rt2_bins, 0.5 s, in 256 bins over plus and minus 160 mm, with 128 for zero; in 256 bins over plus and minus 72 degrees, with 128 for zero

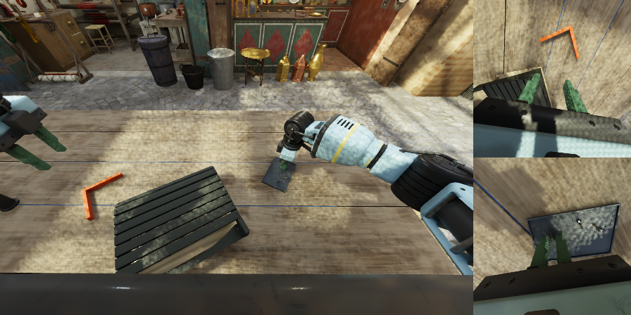R 590 -196 15, 0 0 -100, -90 44 0, 15. L 433 438 257, 0 0 -100, 100 6 0, 46. Base. Head 0 50. Camera 194 0 537, 64 0 -77, 0 -100 0

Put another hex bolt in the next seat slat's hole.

0 128 128 130 128 128 128 255 128 128 128 128 128 128 149 128 128 128 128 128
